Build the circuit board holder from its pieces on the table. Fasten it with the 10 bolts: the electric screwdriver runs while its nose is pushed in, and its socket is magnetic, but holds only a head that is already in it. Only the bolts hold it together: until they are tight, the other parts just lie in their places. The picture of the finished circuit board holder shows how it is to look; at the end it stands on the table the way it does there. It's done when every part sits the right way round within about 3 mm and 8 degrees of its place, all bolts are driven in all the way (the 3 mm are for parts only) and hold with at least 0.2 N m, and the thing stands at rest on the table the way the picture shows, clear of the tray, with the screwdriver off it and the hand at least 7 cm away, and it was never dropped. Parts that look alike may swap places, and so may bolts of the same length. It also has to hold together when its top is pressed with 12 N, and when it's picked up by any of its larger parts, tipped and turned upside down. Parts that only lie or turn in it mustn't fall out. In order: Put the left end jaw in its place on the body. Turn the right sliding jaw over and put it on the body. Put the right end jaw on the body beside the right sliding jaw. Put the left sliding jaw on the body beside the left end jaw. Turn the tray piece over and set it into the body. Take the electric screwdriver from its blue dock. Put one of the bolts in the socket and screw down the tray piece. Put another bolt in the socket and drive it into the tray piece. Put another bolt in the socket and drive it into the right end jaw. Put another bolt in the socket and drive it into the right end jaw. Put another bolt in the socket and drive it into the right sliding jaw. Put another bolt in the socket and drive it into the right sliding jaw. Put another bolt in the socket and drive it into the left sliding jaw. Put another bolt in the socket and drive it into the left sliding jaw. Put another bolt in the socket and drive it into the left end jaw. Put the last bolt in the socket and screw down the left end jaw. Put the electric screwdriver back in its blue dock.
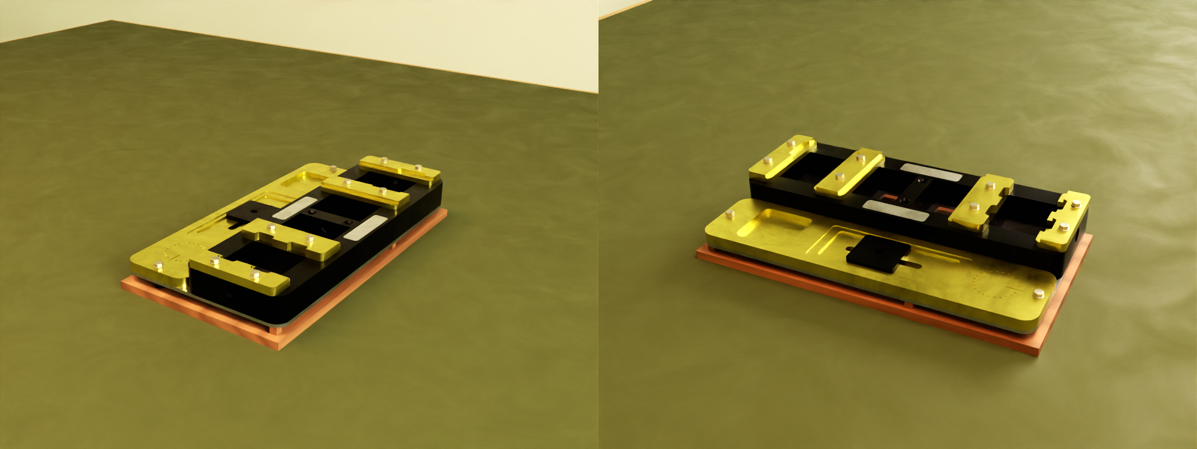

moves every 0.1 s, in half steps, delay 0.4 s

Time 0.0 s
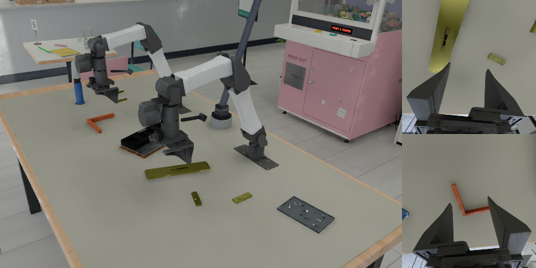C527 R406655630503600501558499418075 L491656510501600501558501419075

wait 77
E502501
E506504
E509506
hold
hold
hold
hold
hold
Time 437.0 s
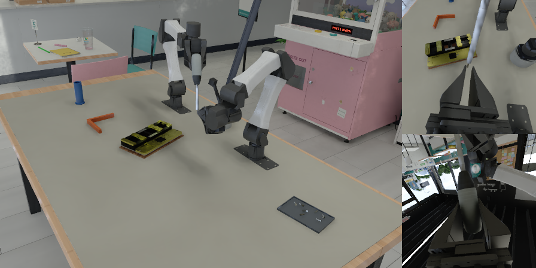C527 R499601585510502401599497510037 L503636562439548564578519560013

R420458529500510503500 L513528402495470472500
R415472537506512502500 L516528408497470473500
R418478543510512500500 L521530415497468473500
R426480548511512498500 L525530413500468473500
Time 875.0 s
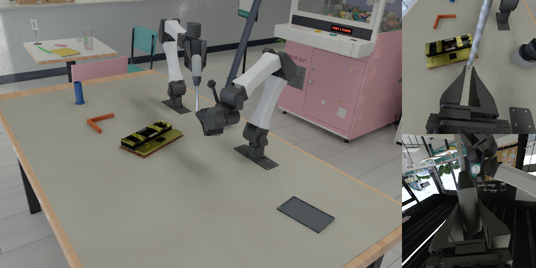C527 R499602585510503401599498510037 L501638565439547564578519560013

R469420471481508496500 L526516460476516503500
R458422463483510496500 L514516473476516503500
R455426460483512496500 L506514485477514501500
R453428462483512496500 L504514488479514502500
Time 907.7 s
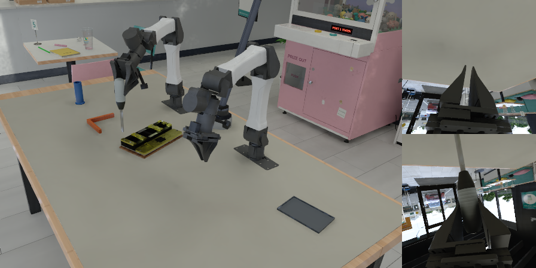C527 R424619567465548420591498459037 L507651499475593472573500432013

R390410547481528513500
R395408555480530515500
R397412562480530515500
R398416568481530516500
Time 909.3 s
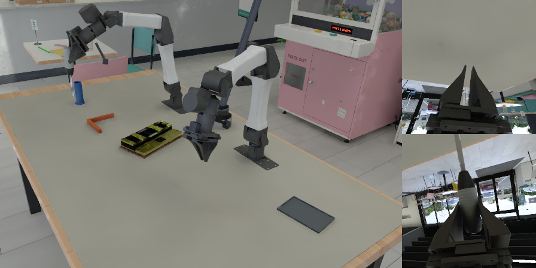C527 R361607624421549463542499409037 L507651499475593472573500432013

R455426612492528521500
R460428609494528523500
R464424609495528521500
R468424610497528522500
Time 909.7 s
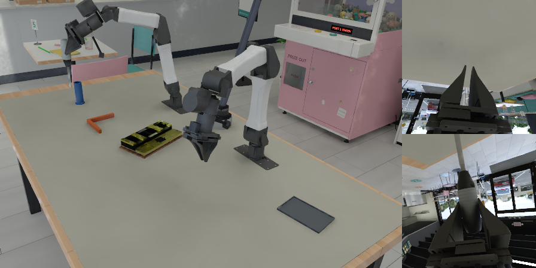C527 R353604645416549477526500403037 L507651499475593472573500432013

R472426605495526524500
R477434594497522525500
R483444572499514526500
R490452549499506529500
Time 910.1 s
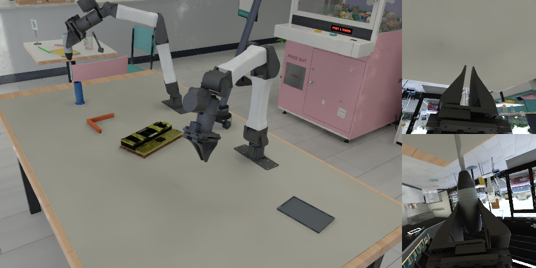C527 R349601665414550492509500400037 L507651499475593472573500432013

R492464529
R494468518
R491462513
R489456512
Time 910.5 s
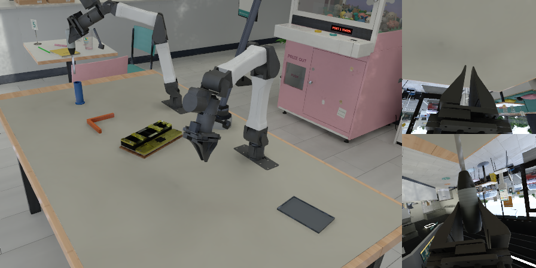C527 R348602679412548501499500400037 L507651499475593472573500432013

R487454508
R485458504
R486466502
R486474502
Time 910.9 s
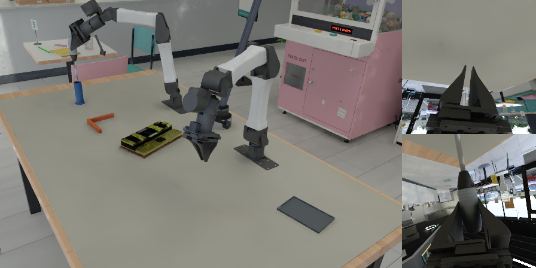C527 R348611681413550501499499400037 L507651499475593472573500432013

R486488502
R485500504
R480514503501498526500
R478518504501498523500
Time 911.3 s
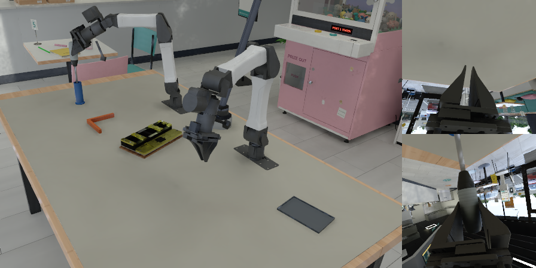C527 R348619682413549501498499400037 L507651499475593472573500432013

R473500503501500523500
R470480504
R469470502
R472474502
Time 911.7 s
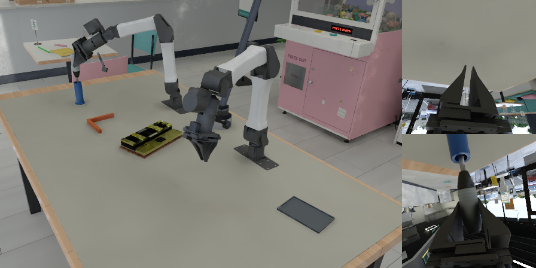C527 R349634682414550500499499400037 L507651499475593472573500432013

R479484502501500516500
R485490504501500508500
R492500504500500503500
R497514500501500498500
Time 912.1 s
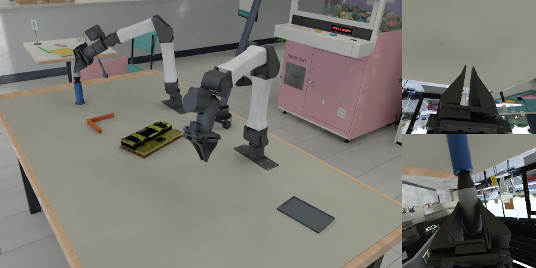C527 R348639682413549501499499400037 L507651499475593472573500432013

R500516500502500497500
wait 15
R500516503501500496538
hold
hold
hold
hold
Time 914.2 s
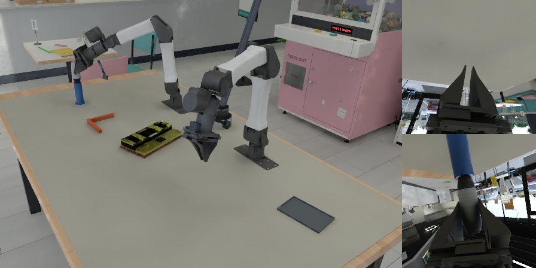C527 R348640682413549500499499400039 L507651499475593472573500432013

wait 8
R502514501
R513506502501500498500
R531498505
R555496502
R572490502500498500500
R576488500
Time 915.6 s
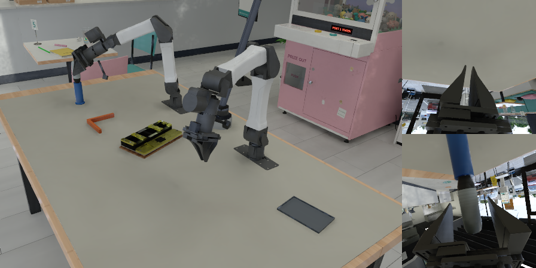C527 R348640682413549500499499400075 L507651499475593472573500432013

R570492501
R556500501
R539508501
R524508500
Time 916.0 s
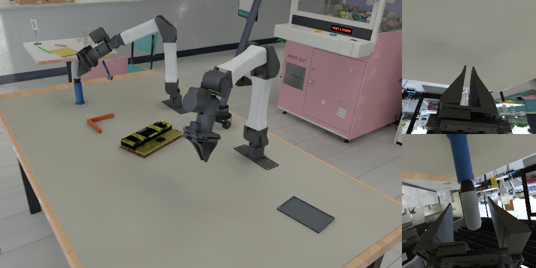C527 R358640682414550500499499400075 L507651499475593472573500432013

hold
hold
hold
hold
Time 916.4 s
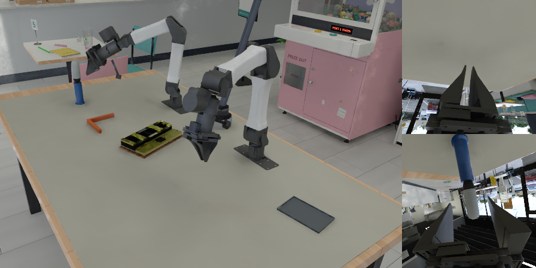C527 R366639682413549500499499400075 L507651499475593472573500432013

hold
hold
hold
hold
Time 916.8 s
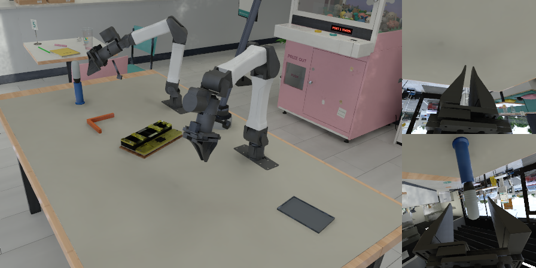C527 R366639682413549500499499400075 L507651499475593472573500432013

hold
hold
hold
hold
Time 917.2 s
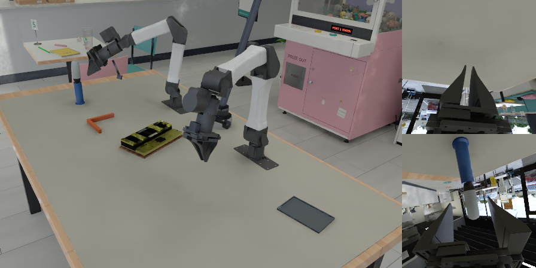C527 R366639682413549500499499400075 L507651499475593472573500432013

hold
hold
hold
hold
hold
hold
hold
hold
hold
hold
hold
hold
hold
hold
hold
hold
hold
hold
hold
hold
hold
hold
hold
hold
hold
hold
hold
hold
hold
hold
hold
hold
hold
hold
hold
hold
hold
hold
hold
hold
hold
hold
hold
hold
R509502501
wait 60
L496500495
done
